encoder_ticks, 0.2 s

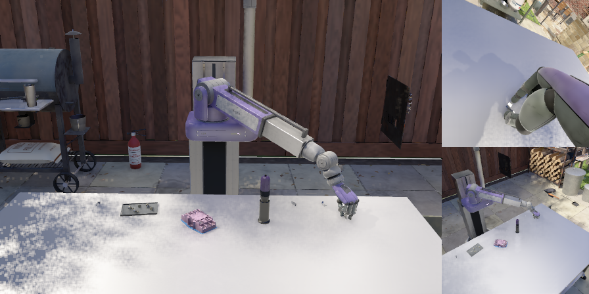R joints -47 75 182 -2 -41 2, 547 551 18, -3 -4 -100, 70 71 -5, 4, tips 15 31 122, 16 64 122, 7 36 86, -8 31 78, -18 32 70. Torso joints 655. Base. Camera 2094 95 877, -94 -2 -35, -3 100 0
1513,2903,182,2029,1579,2076,4,15,31,122,16,64,122,7,36,86,-8,31,78,-18,32,70,655,0,0,2048

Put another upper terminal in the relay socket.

1513,2906,183,2030,1576,2075,2,15,35,122,16,66,123,7,36,87,-8,31,77,-17,33,71,655,0,0,2048
